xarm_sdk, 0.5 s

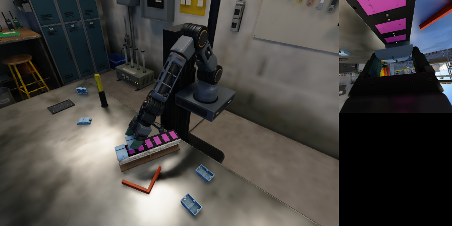R 16 -558 900, -24 -52 -82, 91 -41 -1, 74. Base. Camera 484 -862 1476, -50 60 -62, 76 65 2
arm.set_servo_cartesian([16.3, -558.0, 900.2, -179.6, 35.3, 66.0])
arm.set_gripper_position(673)
base.move(0.0, 0.0, 0.0)

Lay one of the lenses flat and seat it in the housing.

arm.set_servo_cartesian([18.1, -564.5, 887.0, -179.8, 35.4, 66.9])
arm.set_gripper_position(538)
